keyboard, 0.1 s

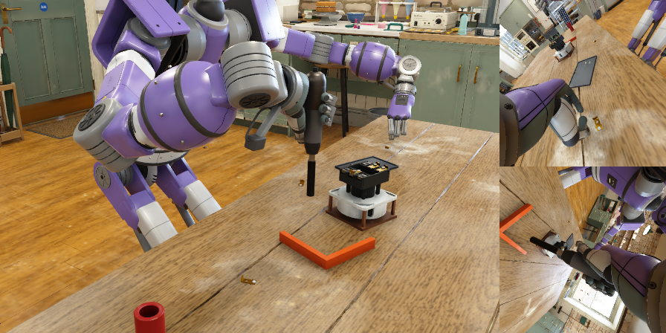R 152 220 777, 92 36 16, -22 14 96, 0, tips 64 97 78, 21 36 80, 6 31 70, -11 30 66. L 432 463 1441, 0 100 -1, 37 1 93, 3, tips 18 -34 106, 18 -60 108, 6 -44 74, -10 -40 66. Base. Camera 1254, 0 36 93, 100 0 0

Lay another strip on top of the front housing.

L> a2 f5 w1 x1
